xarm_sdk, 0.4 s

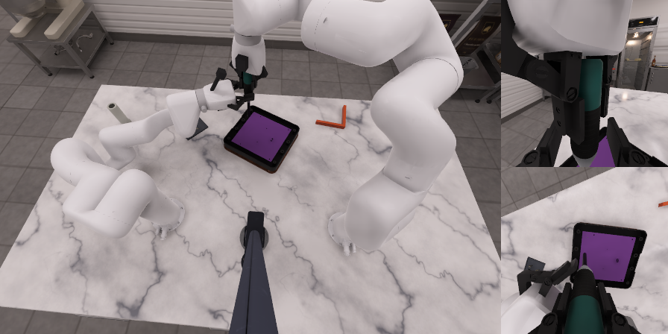R 487 60 272, 0 0 -100, -34 -94 0, 34. L 483 68 230, 35 -94 0, -94 -35 0, 60. Camera -98 5 787, 44 4 -90, 8 -100 0
right.set_servo_cartesian([486.6, 59.5, 272.5, -179.9, 0.2, -20.1])
right.set_gripper_position(325)
left.set_servo_cartesian([483.5, 67.5, 229.6, 119.8, -89.7, -9.6])
left.set_gripper_position(569)

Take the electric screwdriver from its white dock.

right.set_servo_cartesian([486.7, 59.6, 274.2, -179.8, 0.2, -20.0])
right.set_gripper_position(0)
left.set_servo_cartesian([478.7, 80.5, 229.1, 110.7, -89.7, -0.5])
left.set_gripper_position(570)
